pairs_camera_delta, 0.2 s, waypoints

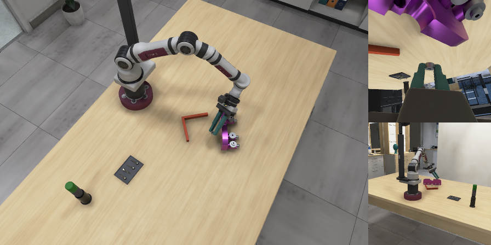R 130 37 1192, -44 84 30, 62 53 -58, 16. Camera 1158, 0 -50 -87

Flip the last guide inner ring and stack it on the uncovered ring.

position x=+50 y=-9 z=+5 rotation rx=+5.1 ry=-12.1 rz=-10.6 grip=-16
